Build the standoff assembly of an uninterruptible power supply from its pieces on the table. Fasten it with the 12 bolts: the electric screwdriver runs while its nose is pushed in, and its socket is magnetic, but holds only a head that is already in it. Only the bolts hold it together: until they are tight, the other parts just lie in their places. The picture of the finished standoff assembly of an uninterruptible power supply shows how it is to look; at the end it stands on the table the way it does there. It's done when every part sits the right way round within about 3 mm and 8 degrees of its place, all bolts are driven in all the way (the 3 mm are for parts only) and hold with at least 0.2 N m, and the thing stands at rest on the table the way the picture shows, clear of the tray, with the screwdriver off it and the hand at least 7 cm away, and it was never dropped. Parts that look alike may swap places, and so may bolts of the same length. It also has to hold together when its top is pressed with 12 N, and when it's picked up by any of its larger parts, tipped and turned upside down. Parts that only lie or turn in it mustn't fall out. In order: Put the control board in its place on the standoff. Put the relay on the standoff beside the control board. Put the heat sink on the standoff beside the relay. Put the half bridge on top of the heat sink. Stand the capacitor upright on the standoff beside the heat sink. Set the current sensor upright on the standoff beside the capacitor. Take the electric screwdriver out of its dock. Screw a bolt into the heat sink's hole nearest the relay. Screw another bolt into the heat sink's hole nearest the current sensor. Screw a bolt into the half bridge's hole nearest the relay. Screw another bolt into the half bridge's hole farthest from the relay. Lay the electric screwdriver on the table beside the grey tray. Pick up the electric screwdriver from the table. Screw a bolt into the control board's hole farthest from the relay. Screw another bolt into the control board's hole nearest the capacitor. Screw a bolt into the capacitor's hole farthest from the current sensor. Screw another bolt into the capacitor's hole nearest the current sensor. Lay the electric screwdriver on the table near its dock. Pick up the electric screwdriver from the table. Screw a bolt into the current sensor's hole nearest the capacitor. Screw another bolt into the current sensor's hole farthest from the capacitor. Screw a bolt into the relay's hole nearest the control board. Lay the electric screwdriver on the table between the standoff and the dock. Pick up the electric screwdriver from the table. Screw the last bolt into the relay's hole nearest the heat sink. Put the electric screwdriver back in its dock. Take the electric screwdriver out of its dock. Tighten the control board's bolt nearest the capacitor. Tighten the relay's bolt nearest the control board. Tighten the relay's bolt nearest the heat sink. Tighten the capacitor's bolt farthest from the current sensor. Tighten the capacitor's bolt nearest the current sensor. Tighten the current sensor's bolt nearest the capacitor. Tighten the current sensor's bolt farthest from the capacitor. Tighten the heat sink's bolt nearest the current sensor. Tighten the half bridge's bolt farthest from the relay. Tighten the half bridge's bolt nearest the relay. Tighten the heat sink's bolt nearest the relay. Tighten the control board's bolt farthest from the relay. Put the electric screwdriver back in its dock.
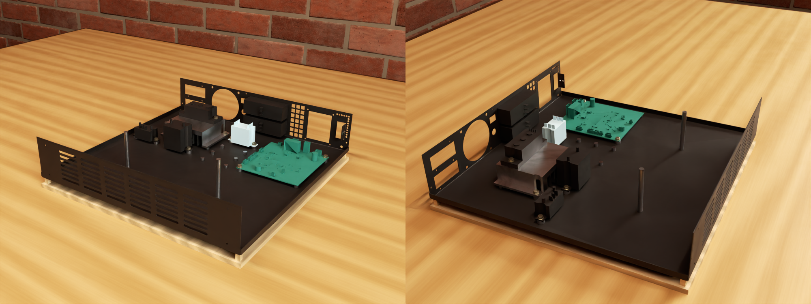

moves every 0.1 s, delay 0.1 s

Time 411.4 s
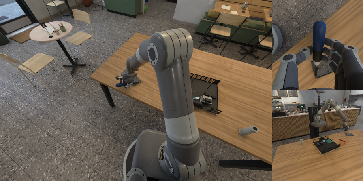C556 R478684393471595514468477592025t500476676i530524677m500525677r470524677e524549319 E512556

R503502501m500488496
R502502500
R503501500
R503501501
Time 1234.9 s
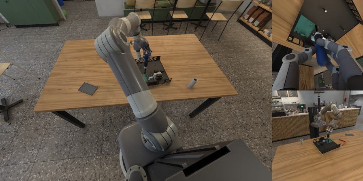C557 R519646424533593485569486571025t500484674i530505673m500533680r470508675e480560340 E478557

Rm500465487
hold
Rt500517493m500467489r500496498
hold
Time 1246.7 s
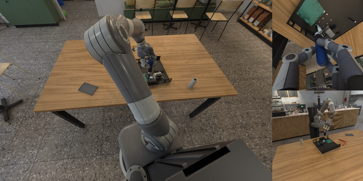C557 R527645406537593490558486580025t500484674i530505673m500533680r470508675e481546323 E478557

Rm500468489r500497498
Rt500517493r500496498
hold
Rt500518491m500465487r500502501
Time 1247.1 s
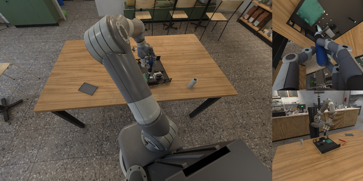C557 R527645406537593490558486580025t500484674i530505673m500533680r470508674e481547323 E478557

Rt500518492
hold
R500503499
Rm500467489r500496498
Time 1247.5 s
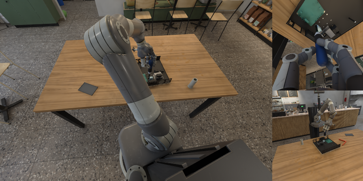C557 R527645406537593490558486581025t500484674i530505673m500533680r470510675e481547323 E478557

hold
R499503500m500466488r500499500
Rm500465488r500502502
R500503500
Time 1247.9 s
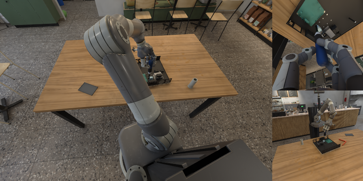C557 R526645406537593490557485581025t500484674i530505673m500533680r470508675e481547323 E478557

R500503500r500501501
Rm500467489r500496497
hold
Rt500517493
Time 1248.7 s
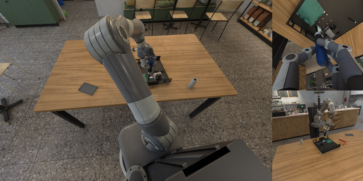C557 R527645406537592490557486581025t500484674i530505673m500533680r470509675e481547323 E478557

R499503499499501500500
hold
Rt500518491m500465487r500502501
R500503500
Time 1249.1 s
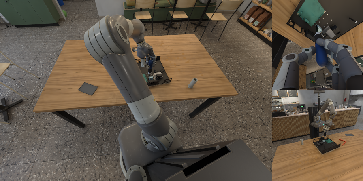C557 R526646406537592490558486580025t500484674i530505673m500532680r470508674e481547324 E478557

hold
R500503500t500518492
Rm500468489r500496498
Rt500517493
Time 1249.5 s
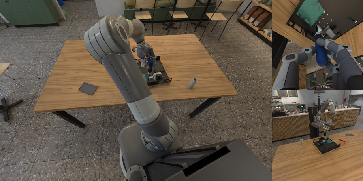C557 R527646406537592490558486580025t500484674i530505673m500533680r470509675e481547324 E478557

Rt500518492m500466488r500500501
Rm500465487r500502501
hold
Rm500465488
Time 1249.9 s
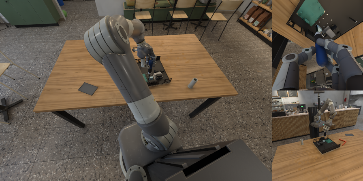C557 R527646406537592490558486580025t500484674i530505673m500533680r470509675e481547324 E478557

Rt500517493m500468489r500496498
Rr500496498
Rt500518492m500466488r500500501
Rm500465487r500502501
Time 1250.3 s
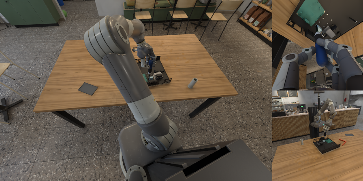C557 R527646406537592490558486580025t500484674i530505673m500533680r470508674e481547324 E478557

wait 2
Rt500517493m500468489r500496498
Rr500496498
Rt500518492m500466488r500499500
Rm500465488r500502501
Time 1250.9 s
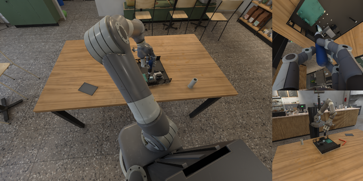C557 R527646406537592490558486580025t500484674i530505673m500532680r470509675e481547324 E478557

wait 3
Rm500468489r500497498
R499502500t500517493
R499500500t500518492m500466488r500500501
R499497500m500465488
R499493500r500502501
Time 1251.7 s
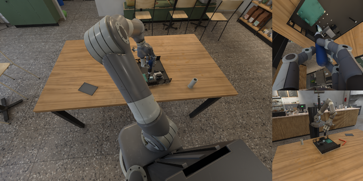C557 R526645406537592490558486580025t500484674i530505673m500532680r470508675e481547324 E478557

R499487500m500468489r500497498
R499478500t500518492
R499472499
R500469499t500519491m500466487r500502501
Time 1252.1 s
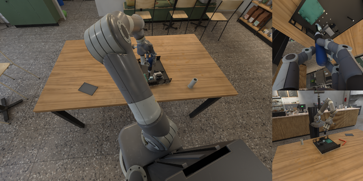C557 R526638406537592489558486580025t500484675i530505673m500532680r470507674e482545322 E478557

R500467500500499500500
R504472501500497501500
R512482502499494501500t500518492m500468489r500497498
R521495502499491501500
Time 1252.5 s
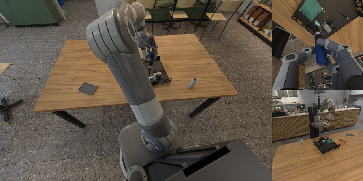C557 R527626406536593491555487582025t500484674i530505673m500532680r470509675e487541318 E478557

R525509503499489502500
R525518503500488502500t500519492m500466488r500503502
R521520504500490501500t500519491
R513516503500493501500
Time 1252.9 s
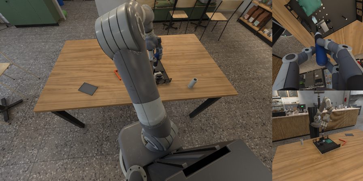C557 R538631407535594495541489590025t500484675i530505673m500532680r470508674e492539318 E478557

R506511501t500518492m500468489r500497498
R502506500
hold
Rt500519491m500466487r500502501
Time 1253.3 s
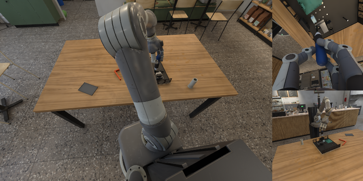C557 R540635408534594497537490592025t500483675i530505673m500532680r470507674e493539320 E478557

Rr500503502
hold
Rt500518492m500468489r500497499
hold
hold
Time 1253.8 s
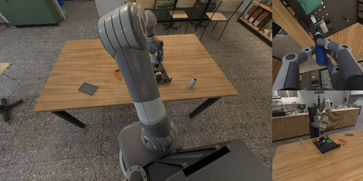C557 R540635408534594497537489592025t500483675i530505673m500532680r470508675e493539320 E478557

Rt500519491m500466488r500502501
hold
Rr500503501
Rt500518492m500468489r500498498
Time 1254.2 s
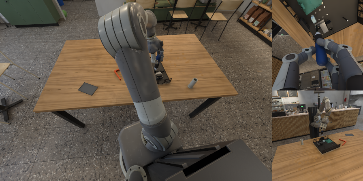C557 R540635408534594497537489592025t500484675i530505673m500532680r470508675e493539320 E478557

Rr500497498
hold
Rt500519491m500466487r500502501
Rr500503502
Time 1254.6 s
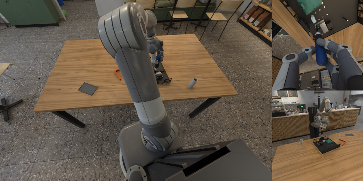C557 R540635408534594497537489592025t500483675i530505673m500532680r470507674e493539320 E478557

hold
Rt500518492m500468489r500497499
hold
R499499499
R498501499t500519491m500466488r500502501
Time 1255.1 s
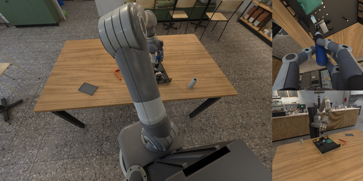C557 R540635408534594497537489592025t500483675i530505673m500532680r470507674e493539320 E478557

R498504499
R498509500
R498511500t500518492m500468489r500497498
R497511500
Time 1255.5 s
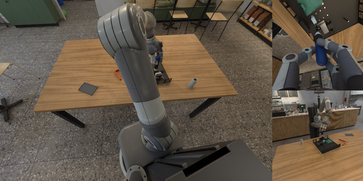C557 R540638408534594497537489592025t500484675i530505673m500532680r470509675e492540320 E478557

R497508499
R497506498t500519491m500466488r500503502
R497504499
R498502500
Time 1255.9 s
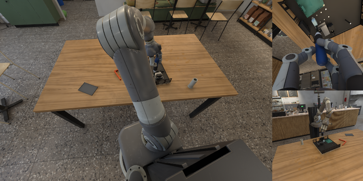C557 R538642407534594497538489592025t500483675i530505673m500532680r470507674e491541322 E478557

R500501500t500518492m500468489r500497498
R501501499
R500501500
Rt500519491m500466487r500502501
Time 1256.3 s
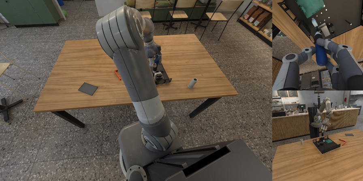C557 R538643407534594497537489592025t500484675i530505673m500532680r470508674e491541322 E478557

Rm500466488r500503502
hold
Rt500518492m500468489r500497498
Rr500496498
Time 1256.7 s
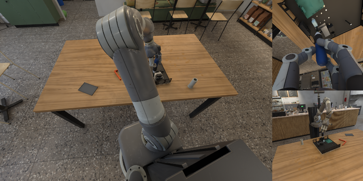C557 R538643408534594497537489592025t500484674i530505673m500532680r470509675e491541322 E478557

hold
Rt500519491m500466487r500502501
Rm500466488r500503502
hold
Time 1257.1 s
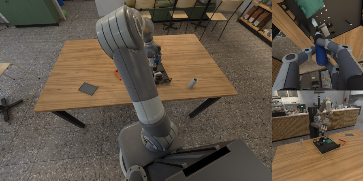C557 R538643408534594497537489592025t500484674i530505673m500532680r470508674e491541322 E478557

Rt500518492m500468489r500497498
hold
hold
Rt500519492m500466488r500503502
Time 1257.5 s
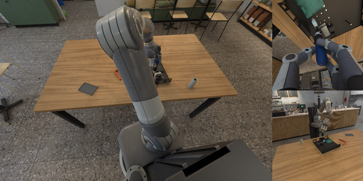C557 R538643408534594497537489592025t500484674i530505673m500532680r470507674e491541322 E478557

Rt500519491
hold
R500501500t500518492m500468489r500497498
R500502499
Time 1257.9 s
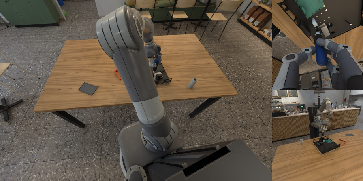C557 R538643408534594497537489592025t500484674i530505673m500532680r470510676e491541322 E478557

hold
R500502500t500519491m500466487r500502501
R500503501r500503502
Rm500466488
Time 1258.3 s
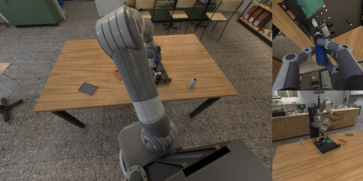C557 R538643407534594497537489592025t500484674i530505673m500532680r470507674e491541322 E478557

Rt500518492m500468489r500497498
Rr500496498
R501502500
Rm500466488r500502502
